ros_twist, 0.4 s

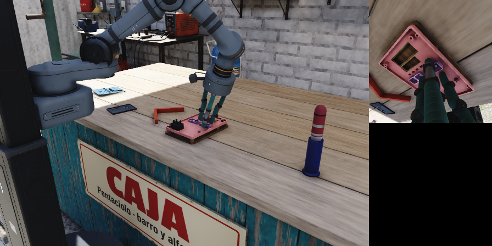R 468 -284 807, 1 34 -94, -4 -94 -34, 34. Base. Camera -368 -955 1242, 68 63 -38, 67 -74 -2

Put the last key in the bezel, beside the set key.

twist: {linear: {x: -0.023, y: 0.117, z: 0.043}, angular: {x: -0.10, y: 0.06, z: -0.14}}
gripper: {position: 0.042}
cmd_vel: {linear: {x: 0.000, y: 0.000}, angular: {z: 0.000}}
